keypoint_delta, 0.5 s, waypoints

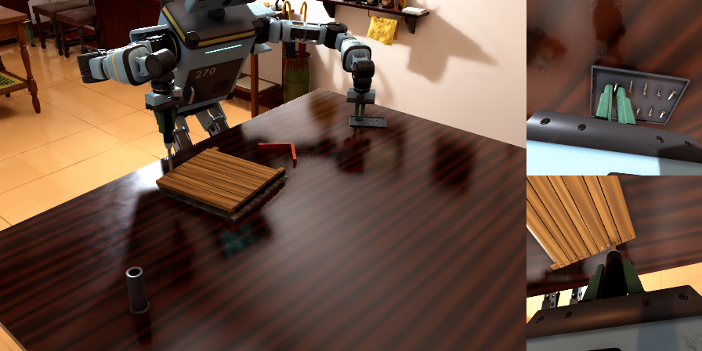R -306 714 1541, 0 100 -1, -68 -1 -74, 29. L 393 905 2040, 0 100 0, 97 0 -22, 9. Base. Camera 920, 0 50 87, 100 0 0

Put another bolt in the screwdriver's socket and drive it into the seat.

R500506499480499480520500523 L501502500492500503509500499 B500500500
